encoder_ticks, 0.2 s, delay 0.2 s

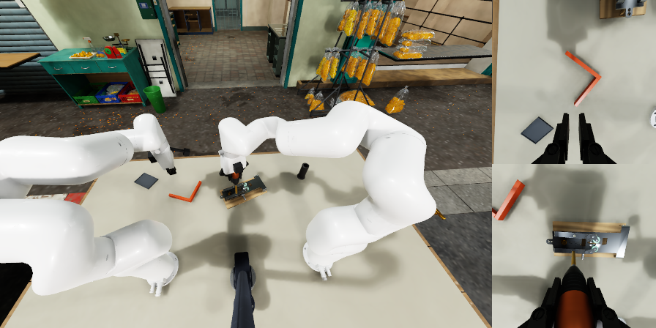R joints 1 -2 47 121 1 61 25, 364 10 213, -1 -1 -100, 38 -92 1, 35. L joints -23 -18 25 139 9 58 -78, 433 310 199, 0 0 -100, -96 -28 0, 13. Camera -83 -6 805, 65 -5 -76, -8 -100 0
2061,2030,2580,3420,2062,2746,2329,35,1786,1840,2329,3627,2148,2712,1163,13

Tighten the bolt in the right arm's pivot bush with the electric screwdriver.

2058,2030,2577,3420,2061,2750,2324,20,1786,1840,2329,3627,2147,2712,1163,13
